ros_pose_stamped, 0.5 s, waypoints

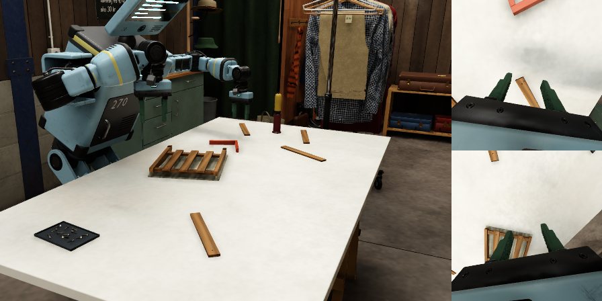R 436 -292 1018, -1 0 -100, -71 -70 0, 57. L 396 517 868, 0 0 -100, -99 15 0, 60. Base. Camera 1223 -1441 1328, -40 87 -29, 91 42 2
right_pose: {position: {x: 0.4363, y: -0.2923, z: 1.0185}, orientation: {x: 0.923, y: -0.385, z: -0.003, w: 0.001}}
right_gripper: {position: 0.0572}
left_pose: {position: {x: 0.3957, y: 0.5170, z: 0.8677}, orientation: {x: 0.652, y: -0.758, z: 0.000, w: 0.000}}
left_gripper: {position: 0.0600}
base: {forward: 0.0000, left: 0.0000, turn_left: 0.000}

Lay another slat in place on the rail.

right_pose: {position: {x: 0.4362, y: -0.2920, z: 1.0186}, orientation: {x: 0.923, y: -0.385, z: -0.003, w: 0.001}}
left_pose: {position: {x: 0.3709, y: 0.6387, z: 0.8639}, orientation: {x: 0.848, y: -0.529, z: 0.001, w: 0.000}}
left_gripper: {position: 0.0567}
